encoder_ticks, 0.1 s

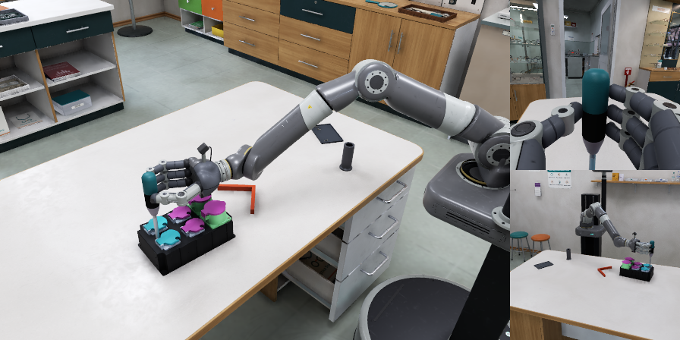R joints -31 61 20 73 120 50 -84, 639 719 241, 31 95 1, 95 -31 0, 29, tips 0 -27 175, 30 25 178, 0 25 178, -30 26 178. Torso joints 680. Base. Camera -129 1197 915, 55 -61 -57, -74 -67 1
1695,2739,2272,2875,3411,2614,1090,29,0,-27,175,30,25,178,0,25,178,-30,26,178,680,0,0,2048

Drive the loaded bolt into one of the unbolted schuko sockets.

1695,2736,2272,2876,3410,2611,1093,15,0,-4,166,30,11,173,0,11,173,-30,13,174,680,0,0,2048
